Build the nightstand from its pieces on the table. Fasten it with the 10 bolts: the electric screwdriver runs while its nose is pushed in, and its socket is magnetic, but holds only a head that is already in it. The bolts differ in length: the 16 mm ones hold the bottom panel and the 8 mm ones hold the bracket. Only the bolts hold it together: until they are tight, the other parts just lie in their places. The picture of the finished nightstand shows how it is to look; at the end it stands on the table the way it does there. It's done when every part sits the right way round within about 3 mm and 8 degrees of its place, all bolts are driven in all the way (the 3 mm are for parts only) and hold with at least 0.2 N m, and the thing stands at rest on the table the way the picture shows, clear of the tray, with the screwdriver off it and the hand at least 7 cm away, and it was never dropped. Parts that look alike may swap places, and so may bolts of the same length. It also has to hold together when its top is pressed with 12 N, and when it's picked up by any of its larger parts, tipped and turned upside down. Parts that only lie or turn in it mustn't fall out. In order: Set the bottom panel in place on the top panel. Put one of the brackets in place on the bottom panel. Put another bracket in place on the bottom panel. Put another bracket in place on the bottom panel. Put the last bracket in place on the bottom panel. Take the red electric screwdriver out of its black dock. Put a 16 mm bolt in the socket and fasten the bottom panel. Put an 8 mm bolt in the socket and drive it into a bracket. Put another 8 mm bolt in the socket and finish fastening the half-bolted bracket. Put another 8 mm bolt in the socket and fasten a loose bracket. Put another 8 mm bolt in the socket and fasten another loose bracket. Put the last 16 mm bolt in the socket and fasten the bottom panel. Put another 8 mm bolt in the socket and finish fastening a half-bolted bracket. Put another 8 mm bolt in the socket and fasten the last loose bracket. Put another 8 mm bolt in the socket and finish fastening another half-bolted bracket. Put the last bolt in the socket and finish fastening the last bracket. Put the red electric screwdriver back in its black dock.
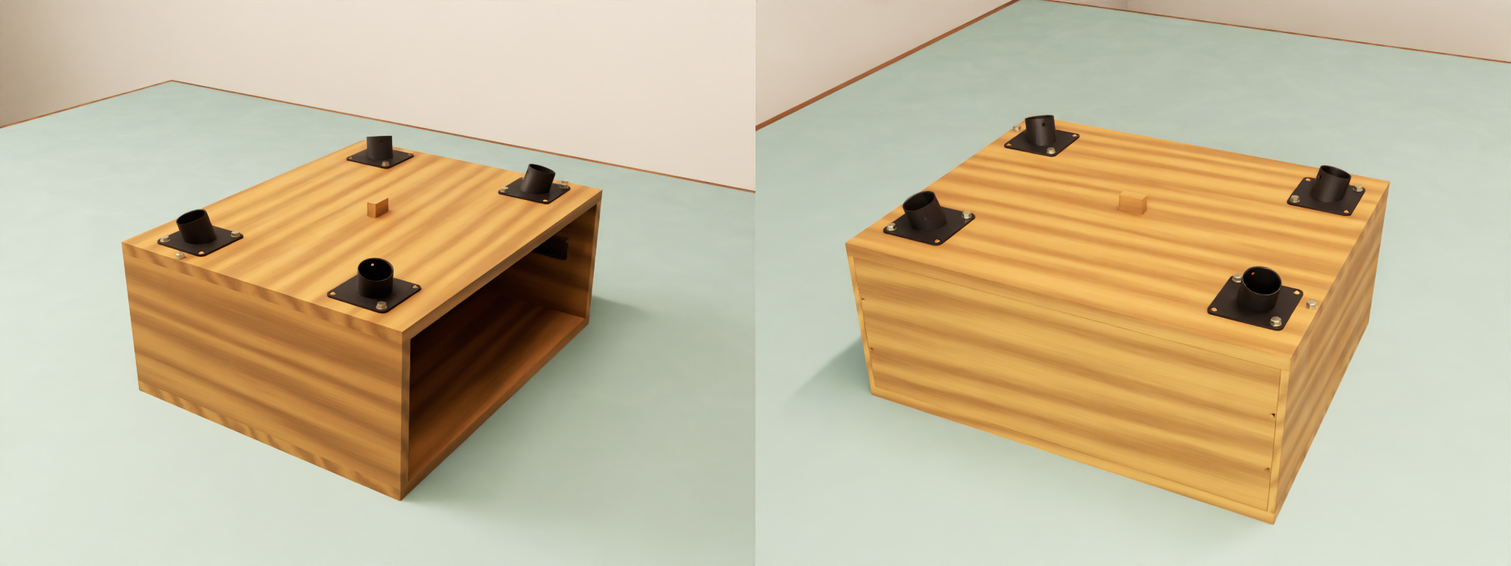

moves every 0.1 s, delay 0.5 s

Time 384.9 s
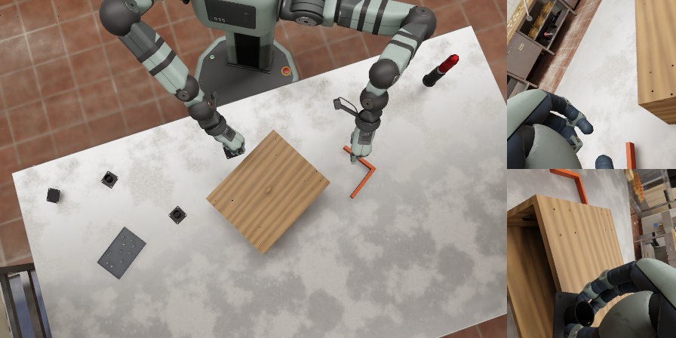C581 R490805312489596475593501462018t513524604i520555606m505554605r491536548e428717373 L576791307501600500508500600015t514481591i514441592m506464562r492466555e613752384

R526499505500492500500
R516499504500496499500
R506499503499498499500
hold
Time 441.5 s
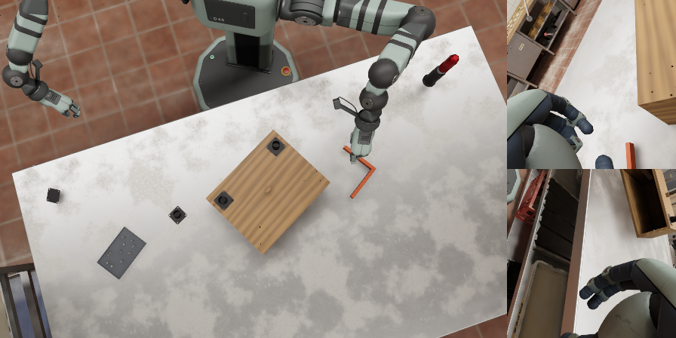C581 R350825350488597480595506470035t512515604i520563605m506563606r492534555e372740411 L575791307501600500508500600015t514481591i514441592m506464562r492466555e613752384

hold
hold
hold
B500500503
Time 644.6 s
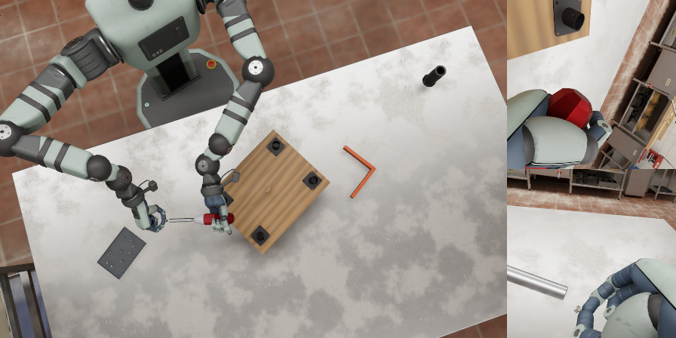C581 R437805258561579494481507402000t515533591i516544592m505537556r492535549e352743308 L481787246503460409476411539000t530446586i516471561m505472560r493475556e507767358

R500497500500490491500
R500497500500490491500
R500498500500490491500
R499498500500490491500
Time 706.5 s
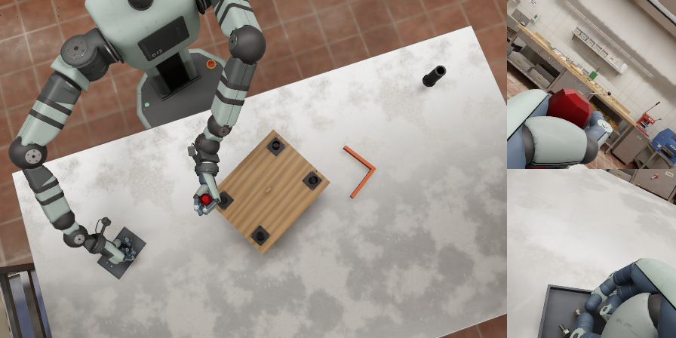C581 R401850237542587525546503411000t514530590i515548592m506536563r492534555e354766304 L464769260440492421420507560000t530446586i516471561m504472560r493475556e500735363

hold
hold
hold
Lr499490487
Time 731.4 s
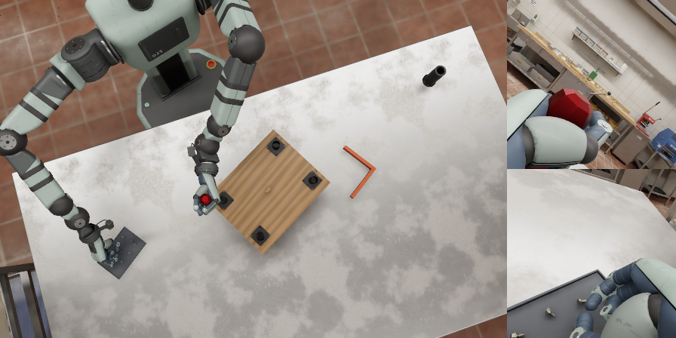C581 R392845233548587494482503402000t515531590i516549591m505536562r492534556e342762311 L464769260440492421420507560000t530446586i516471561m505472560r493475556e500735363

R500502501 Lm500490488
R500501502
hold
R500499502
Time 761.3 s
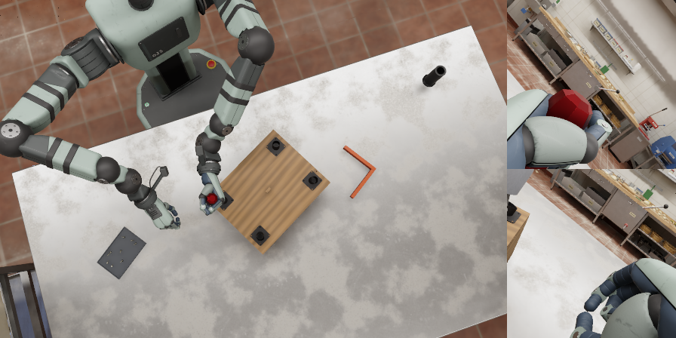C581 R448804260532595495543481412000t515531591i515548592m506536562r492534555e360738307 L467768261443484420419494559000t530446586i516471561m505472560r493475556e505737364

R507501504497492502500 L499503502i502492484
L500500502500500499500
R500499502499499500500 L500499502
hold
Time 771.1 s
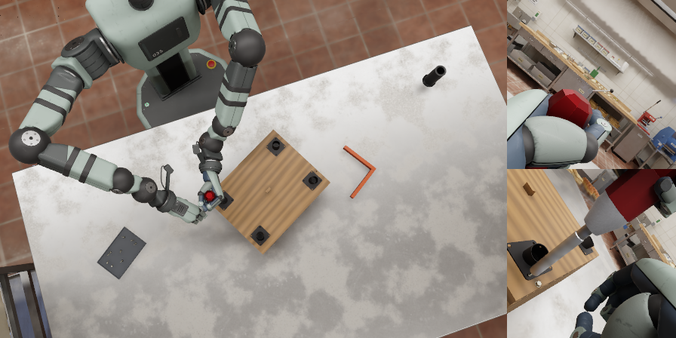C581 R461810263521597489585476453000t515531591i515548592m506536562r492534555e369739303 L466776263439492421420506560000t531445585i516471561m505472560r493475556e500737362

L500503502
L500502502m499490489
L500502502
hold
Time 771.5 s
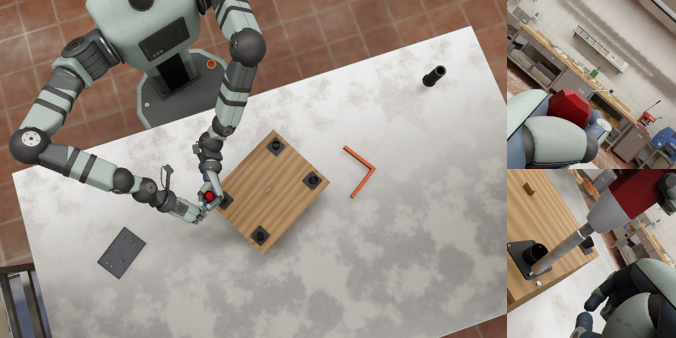C581 R461810263521597489585476453000t515531591i515548592m506536562r492534555e369739303 L466776263439491421420506560000t531445585i516471561m505472560r493475556e500737362

hold
hold
Lm500490489
hold
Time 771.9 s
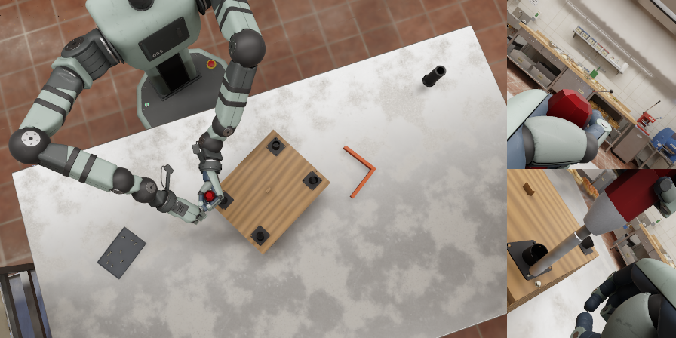C581 R461810263521597489585476453000t515531591i515548592m506536562r492534555e369739303 L466776263439491421420507560000t530445585i516471561m505472560r493475556e500737362

hold
hold
Lt498492495
hold
hold
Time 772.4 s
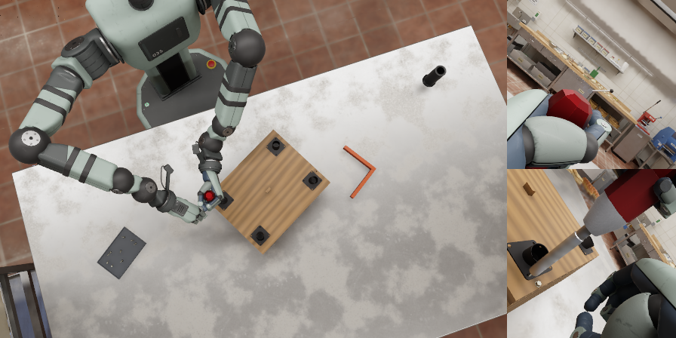C581 R461810263521597489585476453000t515531591i515548592m506536562r492534555e369739303 L466777263439492421420507560000t530445585i516471561m504472560r493475556e500737362

hold
hold
hold
hold
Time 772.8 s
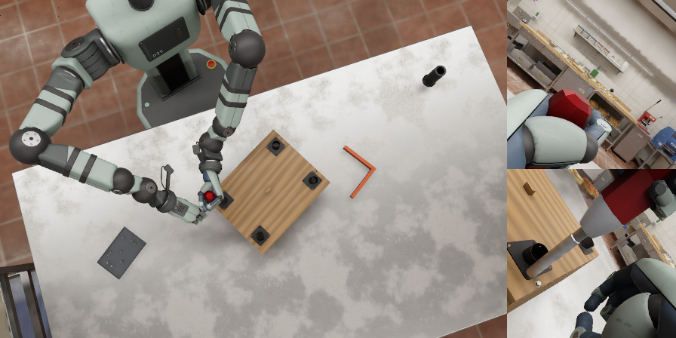C581 R461810263521597489585476453000t515531591i515548592m506536562r492534555e369739303 L466777263439491421420506560000t530445585i516471561m504472560r493475556e500738362

hold
Lm501490488
hold
hold
hold
hold
hold
Lm500490489
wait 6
Lm499490489
Lt499492495
hold
hold
L501497502
L501494502m500490489
L501493501
L501494501
L501497501
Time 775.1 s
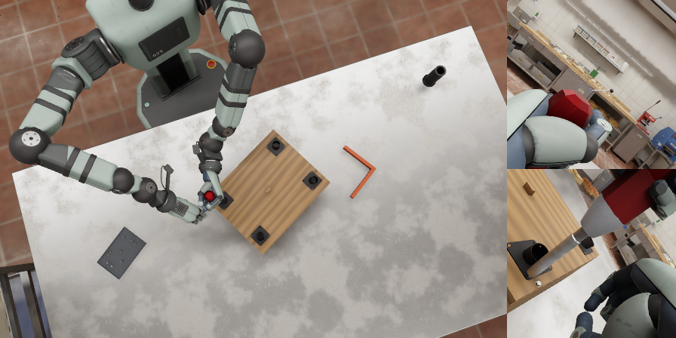C581 R461810263521597489585476453000t515531591i515548592m506536562r492534555e369739303 L466777263439491421420506560000t531445586i516471561m504472560r493475556e500738362

L501499501
L501501502t498491495
L500502502
L500503502t497491494
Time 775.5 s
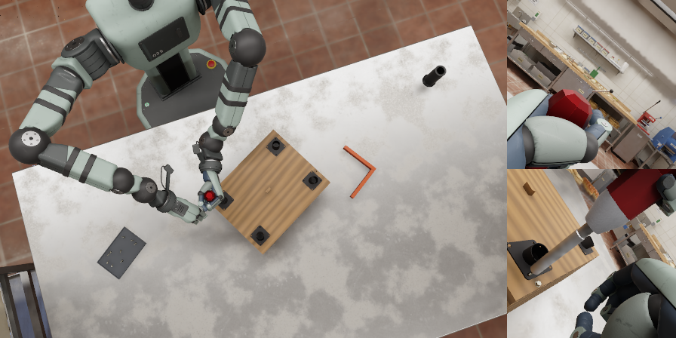C581 R461810263521597489585476453000t515531591i515548592m506536562r492534555e369739303 L466776262439491421420506560000t531445586i516471561m504472560r493475556e500737362

L500502502t497491494
Lm501490489
hold
hold
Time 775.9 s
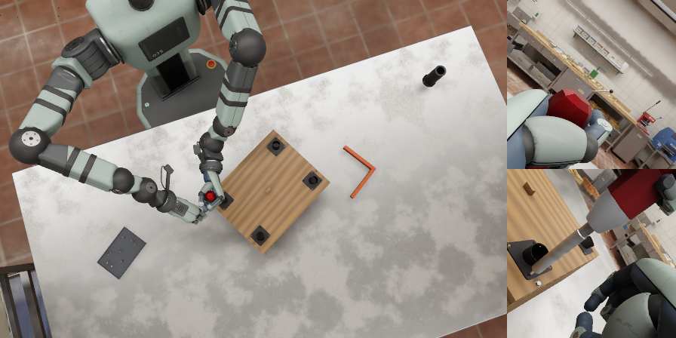C581 R461810263521597489585476453000t515531591i515548592m506536562r492534555e369739303 L466776262439491421420506560000t531446586i516471561m504472560r493475556e500737362

Lm500490489
hold
hold
hold
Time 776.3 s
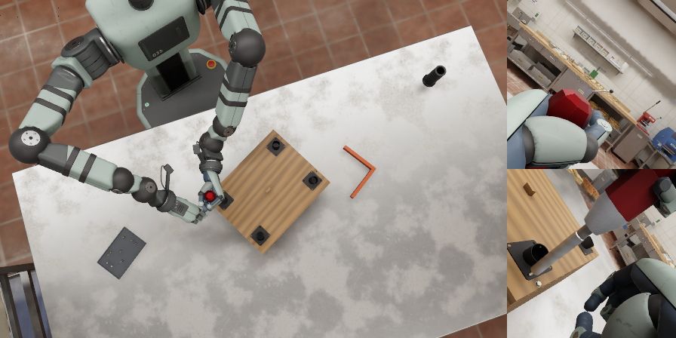C581 R461810263521597489585476453000t515531591i515548592m506536562r492534555e369739303 L466776262439491421420507560000t531445586i516471561m505472560r493475556e500737362

hold
hold
hold
hold
hold
Lm499490489
hold
hold
hold
hold
hold
Lm500490489
hold
hold
hold
hold
Lt498491494
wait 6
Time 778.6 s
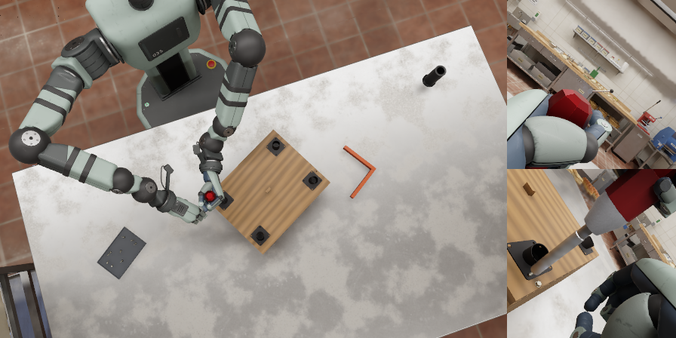C581 R461810263521597489585476453000t515531591i515548592m506536562r492534555e369739303 L466776262439492421420507560000t531445586i516471561m504472560r493475556e500737362

hold
Lm501490489
L501500502
L500498502
L500496502i501492484m500490489
L500495502
hold
L499498503
L500500502
L500502502
L500502502
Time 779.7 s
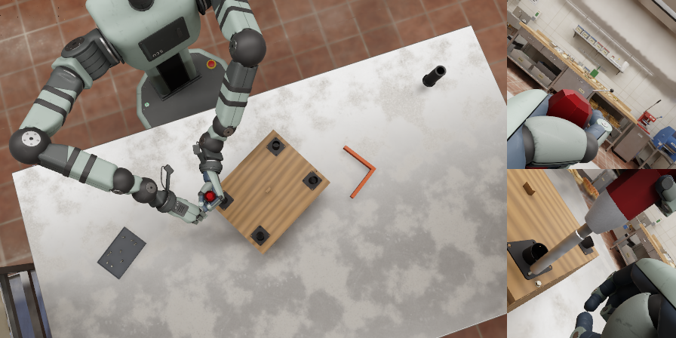C581 R461810263521597489585476453000t515531591i515548592m506536562r492534555e369739303 L466776262439492421421506560000t531445586i516471561m505472560r493475556e500737362

L500502502
hold
Lm499490489
L501502501
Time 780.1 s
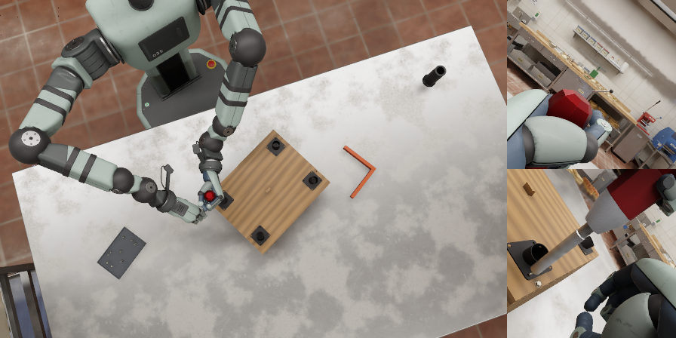C581 R461810263521597489585476453000t515531591i515548592m506536562r492534555e369739303 L466776263439491421420506560000t531445586i516471561m505472560r493475556e500737362

Lt497491494
hold
Lm500490489
hold
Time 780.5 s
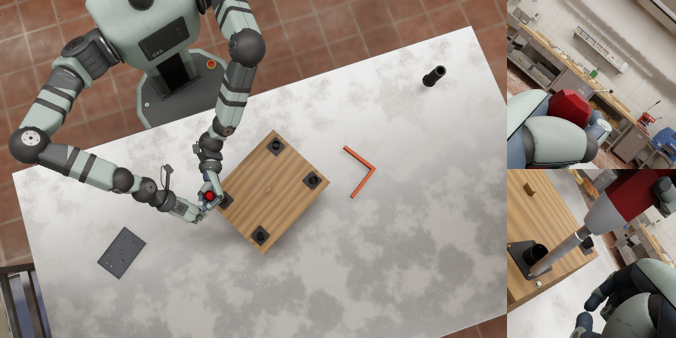C581 R461810264521597489585476453000t515531591i515548592m506536562r492534555e369739303 L466776263439491421420507560000t531445586i516471561m505472560r493475556e500737362

hold
Li502492484
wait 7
Lt498491494
hold
hold
Lm501490489
hold
hold
Lm500490489
hold
hold
hold
hold
hold
hold
Lt498492494
Lm499490489
hold
hold
hold
L501500502
L500498502
L500497502m500490489
L500495502
hold
L500497503
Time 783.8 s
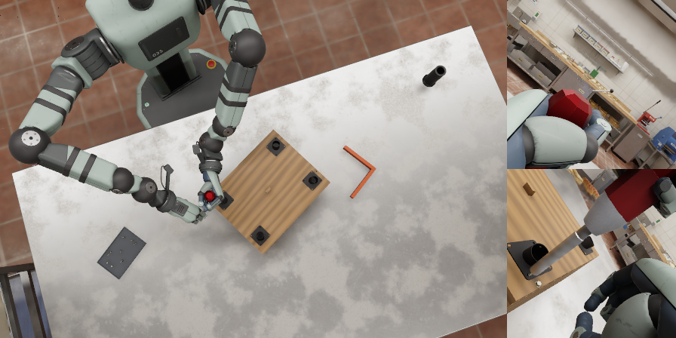C581 R461810263521597489585476453000t515531591i515548592m506536562r492534555e369739303 L466777263439492421420506560000t530445585i516471561m504472560r493475556e500737362

L500500502
L500502502
L500503502
L501502502
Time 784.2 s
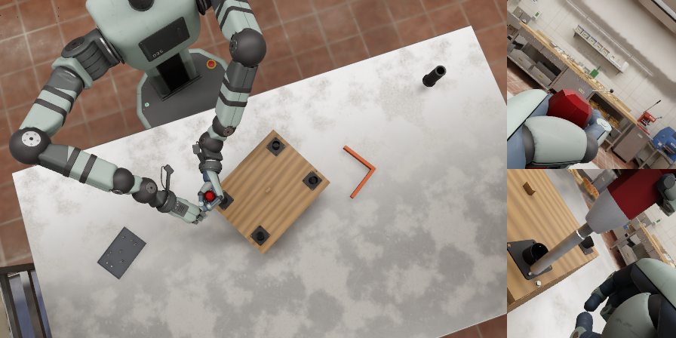C581 R461810263521597489585476453000t515531591i515548592m506536562r492534555e369739303 L466776262439491421420506560000t530445585i516471561m504472560r493475556e500737362

L501501501
hold
hold
hold
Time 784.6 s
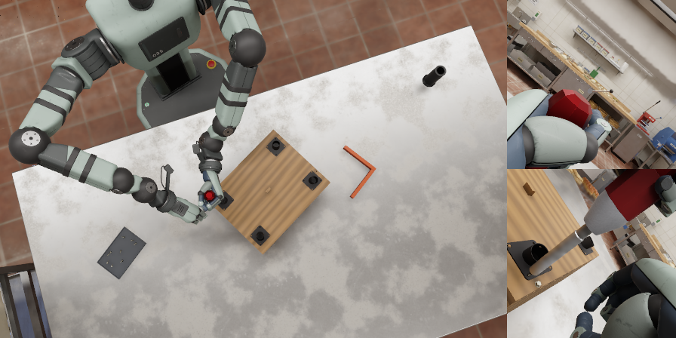C581 R461810263521597489585476453000t515531591i515548592m506536562r492534555e369739303 L466776263439491421420506560000t530445585i516471561m504472560r493475556e500737362

Lm501490489
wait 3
L500500502m500490489
L500503502
L500505502
L500507502
hold
Lr498490487
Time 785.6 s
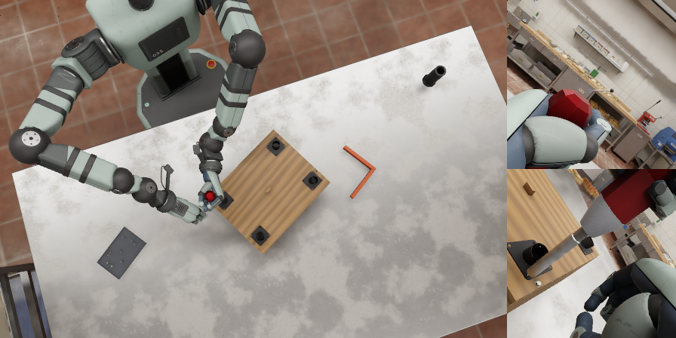C581 R461810263521597489585476453000t515531591i515548592m506536562r492534555e369739303 L466777263439491421420506560000t530445585i516471561m505472560r493475556e500738362

Lm499490489
hold
hold
hold
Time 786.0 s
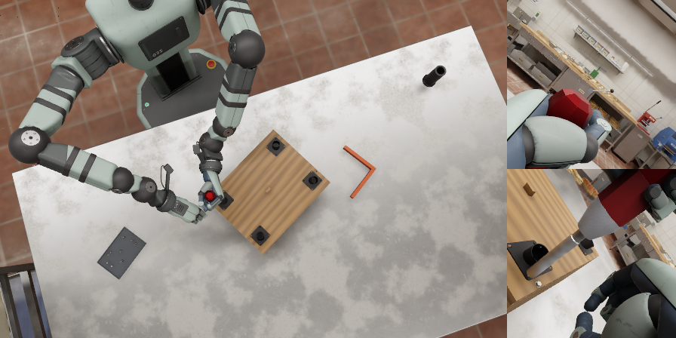C581 R461810264521597489585476453000t515531591i515548592m506536562r492534555e369739303 L466778263440491421420507560000t531445585i516471561m505472560r493475556e500739361

Le502507498
Lr499490488
L501504502
hold
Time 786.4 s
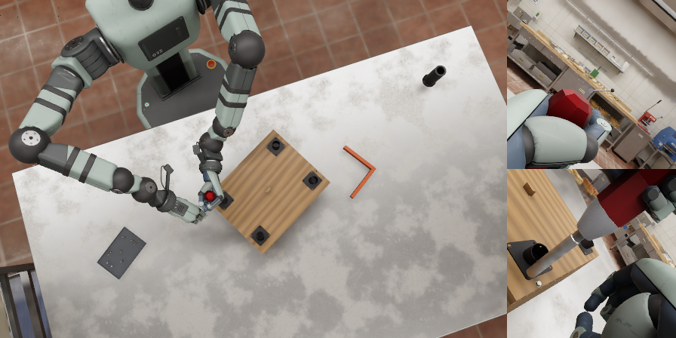C581 R461810264521597489585476453000t515531591i515548592m506536562r492534555e370739303 L466778263440492421420506560000t531445585i516471561m504472560r492475556e500739361

L500505502i501492484m500490489r500490487
hold
hold
hold
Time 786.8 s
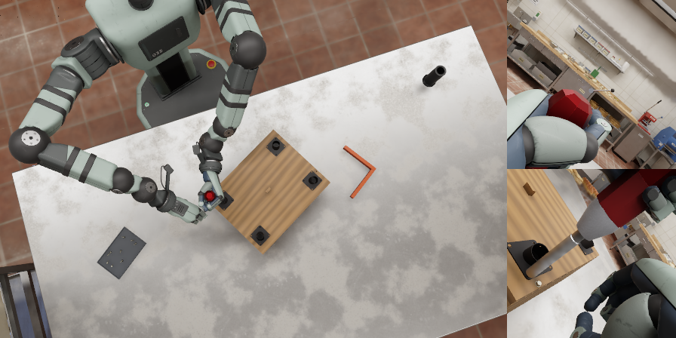C581 R461810264521597489585476453000t515531591i515548592m506536562r492534555e370739303 L466778263440492421420506560000t531445585i516471561m504472560r492475556e501739361

hold
L501505502
hold
hold
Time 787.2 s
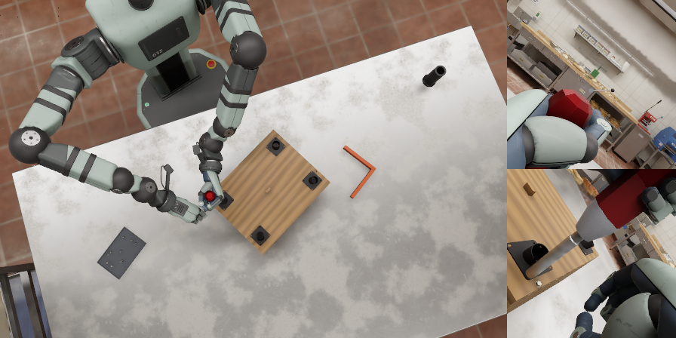C581 R461810264521597489585476453000t515531591i515548592m506536562r492534555e370739303 L466779263440492421420506560000t531445585i516471561m504472560r493475556e501740361

Lr499490487
L500505501
hold
hold
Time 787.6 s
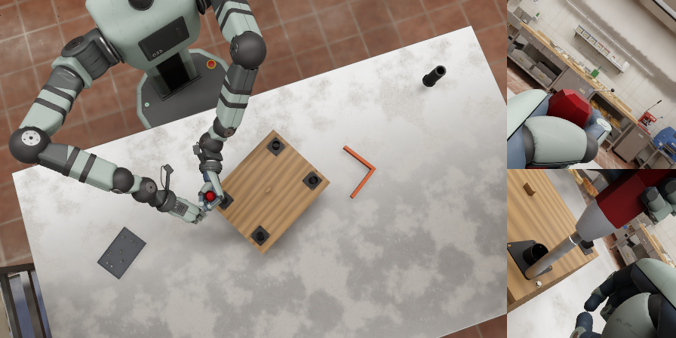C581 R461810264521597489585476453000t515531591i515548592m506536562r492534555e370739303 L466779263440492421420506560000t531445585i516471561m504472560r493475556e501740361

hold
hold
Lt498492495
L501505502
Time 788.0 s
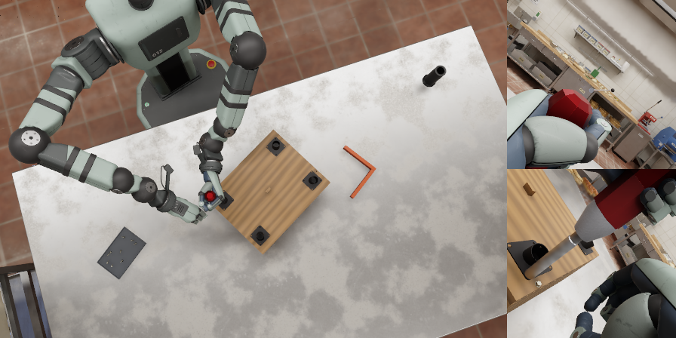C581 R461810264521597489585476453000t515531591i515548592m506536562r492534555e370739303 L466779263440491421420506560000t531445585i516471561m504472560r493475556e501740361

hold
hold
Lm501490489
hold
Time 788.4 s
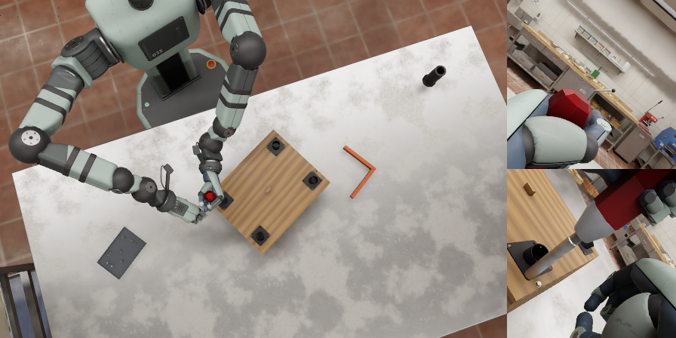C581 R461810264521597489585476453000t515531591i515548592m506536562r492534555e370739303 L466779263440492420420506560000t530445585i516471561m504472560r493475556e501740361

hold
Lm500490489
hold
Lr498490487
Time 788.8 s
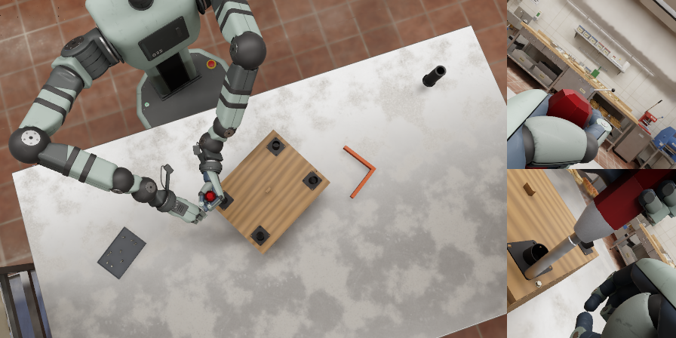C581 R461810264521597489585476453000t515531591i515548592m506536562r492534555e370739303 L466779263440492421420506560000t531445585i516471561m504472560r493475556e501740361

Li502492484
hold
Lm499490489r499490487
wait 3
L500504502
L500501502
L500495502
L500488501m500490488
L500481501
L501474503i501492484
L500478504
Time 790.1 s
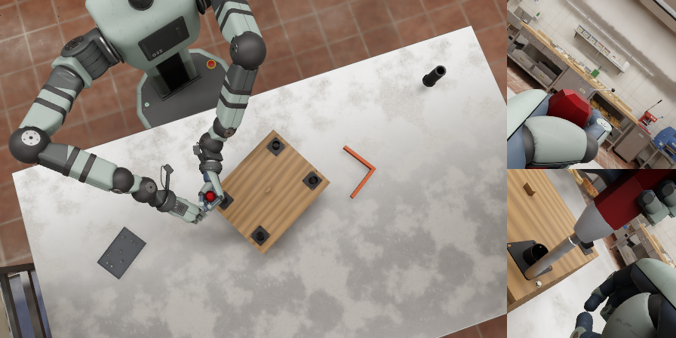C581 R461810264521597489585476453000t515531591i515548592m506536562r492534555e370739303 L466779263440492421420506560000t531445585i517471561m504472560r492475556e501740361

L500484503
L500491501r500490487
L501496501
hold
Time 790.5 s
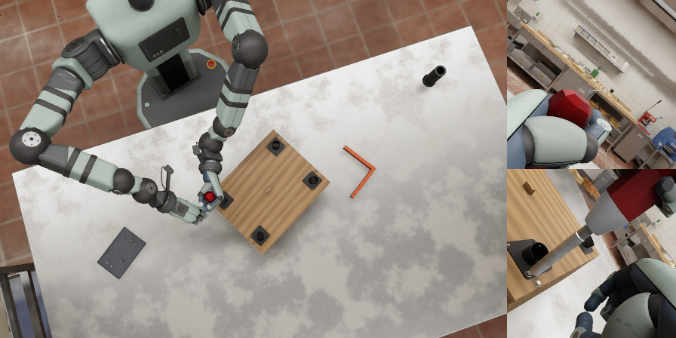C581 R461810263521597489585477453000t515531591i515548592m506536562r492534555e369739303 L466775262440491421420506560000t531445585i517471561m504472560r492475556e502738362

hold
hold
hold
Li502492484
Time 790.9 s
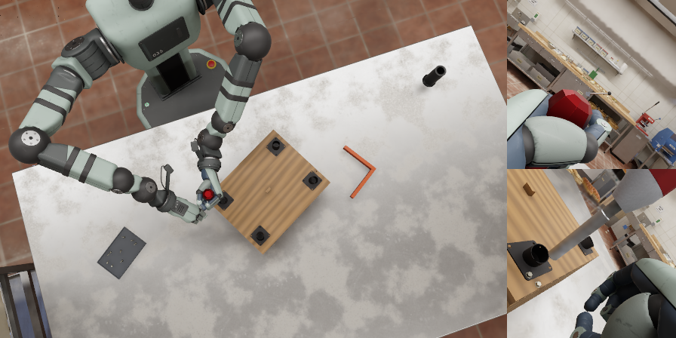C581 R461810263521597489585476453000t515531591i515548592m506536562r492534555e369739303 L466769263439491421420506560000t530445585i516471561m504472560r492475556e503734365

hold
Lm501490489
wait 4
Lm500490489r499490486
hold
hold
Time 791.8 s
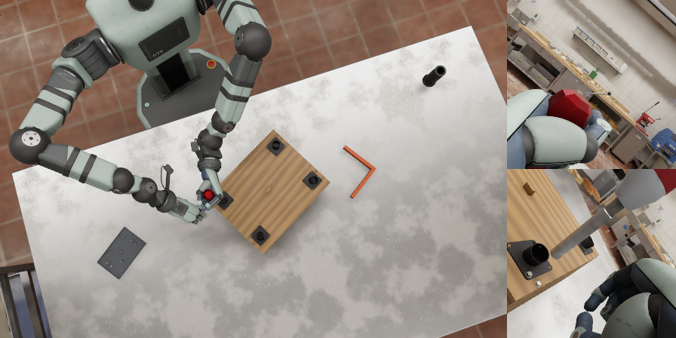C581 R461810263521597489585476453000t515531591i515548592m506536562r492534555e369739303 L466768263439491421420506560000t531445585i516471561m505472560r493475556e504734365

hold
hold
hold
Lm499490489
hold
hold
hold
hold
Lm500490489
hold
Lt497492495r499490487
hold
hold
hold
hold
hold
hold
Lm501490489
Li501492484
Lt498492495
hold
Lm500490489
hold
hold
hold
Li502492484
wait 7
Lm499490489
hold
hold
hold
Lm500490489
hold
hold
hold
hold
hold
Lt499492495
Lm501490489
hold
hold
hold
hold
Lm500490489
hold
hold
hold
hold
Lt497491495
hold
hold
R499500501 L501497503r499490488
R497502498502501500500 L504494505m499490489
R492505493505503499500 L510489508500499500500
R486510487508505498500 L517483513500498500500
R481515482510506497500 L525481517500497499500i501492484
R477518477512508497500 L533482521500497499500m500490489
R474520474514509497500 L539487524500496500500
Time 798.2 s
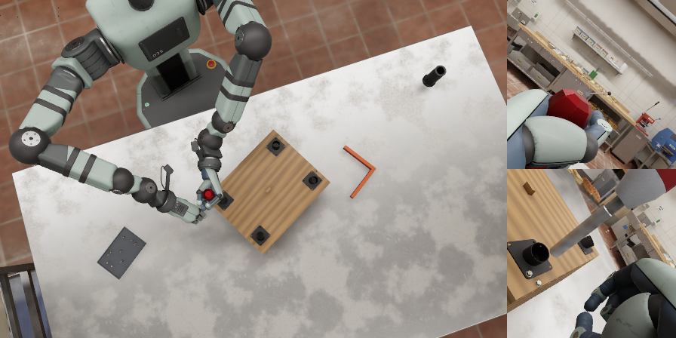C581 R461810263521597489585476453000t515531591i515548592m506536562r492534555e369739303 L466768263439491421421506560000t531446586i516471561m505472560r493475556e504734365

R474521473515509497500 L542493527500496500500
R473522473515509496500 L543497528500496500500r499490487
R473521473515509496500 L543499527500496499500t498491493
R473520475514509497500 L543499527500496499500e511491519
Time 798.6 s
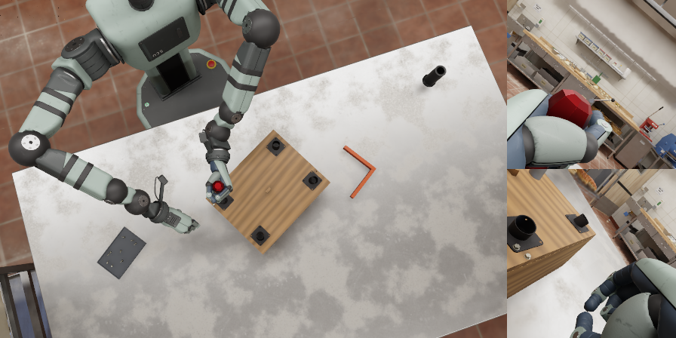C581 R456814258523597498581480445000t515531591i515548592m506536562r492534555e367743302 L473762267442491419419507558000t531446586i516471561m504472560r492475556e509729370

R477518478512508497500 L544499528500497500500
R482515483509506498500 L544499529500497500500m501490489
R488509489506504498500 L543499528500496500500i502492484
R493504495504503499500 L543498528500496500500
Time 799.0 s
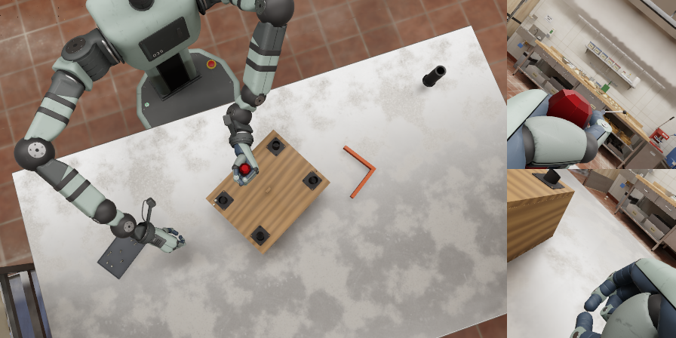C581 R443825245530594518571491430000t515531591i515548592m506536562r492534555e366750300 L493759279447491416415507552000t530446586i516471561m504472560r492475556e517722380

R496501499 L543498529500496500500
L543499529500496499500t498492495
L543500528500496499500m500490489
L541499526500496500500
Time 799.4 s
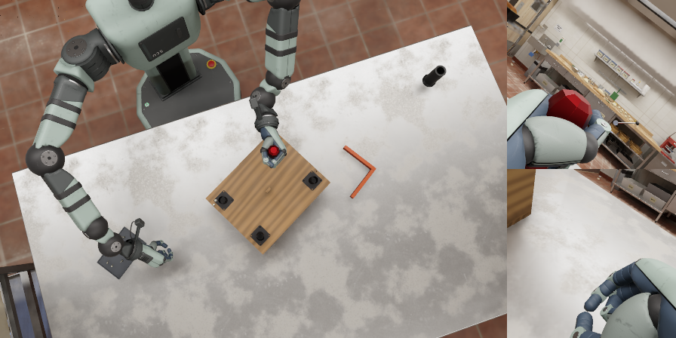C581 R434832236536588530563501423000t515531591i515548592m506536562r492534555e369758298 L512759290452491413412507548000t530445585i516471561m505472560r492475556e522719389

L537499523500497500500r500490487e510504517
L529499519500498500500
L520499513500498500500
L511499508
